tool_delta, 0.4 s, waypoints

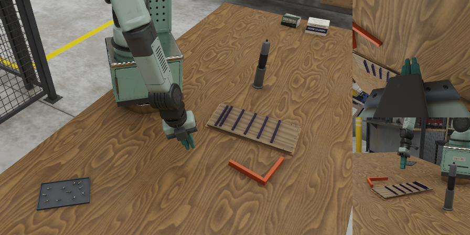R 49 744 749, 33 94 12, -94 34 -5, 6. Camera 809, 1 65 76, 100 -1 0

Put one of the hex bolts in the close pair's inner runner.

R425422545482476541494
